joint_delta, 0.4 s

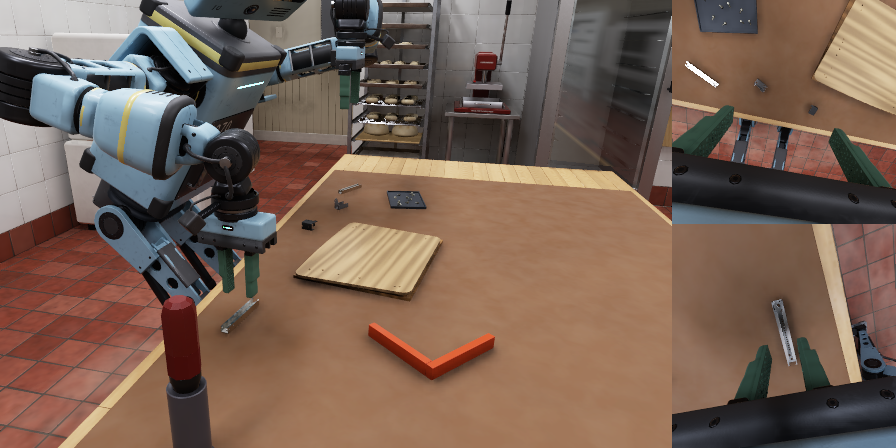R joints 72 98 -57 107 92 -74 109, 366 -559 58, 0 0 -100, -99 14 0, 31. L joints 133 7 -74 93 -77 107 -91, 431 -27 289, 0 0 -100, 0 -100 0, 110. Torso joints 354. Base. Camera 662 -1217 426, -20 92 -35, 98 22 2

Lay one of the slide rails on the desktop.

R487488490493489514503500
